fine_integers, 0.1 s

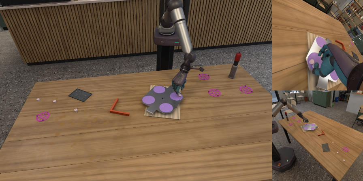R 667 106 65, -1 -1 -100, 85 -53 0, 16, tips 17 25 106, 17 69 108, 7 44 74, -10 40 66, -22 39 59. Base. Camera 1677 -11 877, -77 -14 -62, -14 99 -4
66703,10629,6454,27411,15256,-162,1611,1695,2532,10612,1733,6896,10761,652,4391,7384,-974,4008,6609,-2162,3909,5935,0,0,0

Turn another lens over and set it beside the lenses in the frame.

66724,10513,6452,27424,15257,-155,1649,1741,2545,10590,1733,6910,10767,653,4408,7311,-981,4023,6613,-2082,3873,5944,903,-1831,90
